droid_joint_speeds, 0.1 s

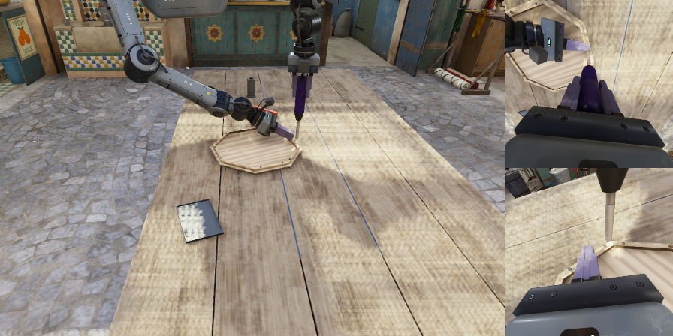R joints 42 1 -105 66 15 -16 -124, 431 247 37, 47 76 -45, 85 -52 0, 0. L joints 107 40 -126 105 -63 6 123, 477 247 217, 1 0 -100, 49 87 0, 33. Torso joints 479. Base. Camera 1377 -333 595, -77 35 -54, 41 91 1

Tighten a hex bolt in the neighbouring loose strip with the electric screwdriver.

[0.00, 0.00, 0.00, 0.00, 0.00, 0.00, 0.00, 1.00, -0.03, 0.01, -0.01, 0.02, 0.02, -0.04, 0.01, 0.99, 0.000, 0.000, 0.000, 0.00]
